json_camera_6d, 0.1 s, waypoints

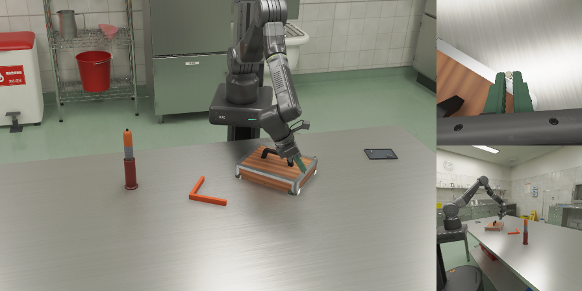R 293 75 1817, 52 73 44, 7 47 -88, 8. Base. Camera 1005, 1 -88 -47
{"arm": {"position": [0.293, 0.075, 1.817], "rotation": [0.849, -0.492, -0.191, 0.075, 0.471, -0.879], "gripper": 0.008}, "base": [0.000, 0.000, 0.000]}

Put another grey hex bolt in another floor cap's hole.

{"arm": {"position": [0.262, 0.090, 1.796], "rotation": [0.779, -0.560, -0.282, 0.040, 0.494, -0.869], "gripper": 0.006}, "base": [0.000, 0.001, 0.000]}
